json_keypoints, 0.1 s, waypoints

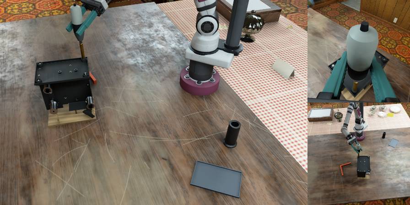R 314 -366 321, 87 -15 -46, -17 -99 1, 36. Camera 1024 250 795, -68 -31 -66, -42 91 1
{"arm": {"points": [209.0, -347.5, 376.2, 318.5, -337.7, 320.5, 309.2, -393.3, 320.9]}}

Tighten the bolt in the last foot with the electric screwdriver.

{"arm": {"points": [210.8, -346.2, 389.9, 317.1, -354.0, 334.0, 313.8, -373.8, 333.9]}}
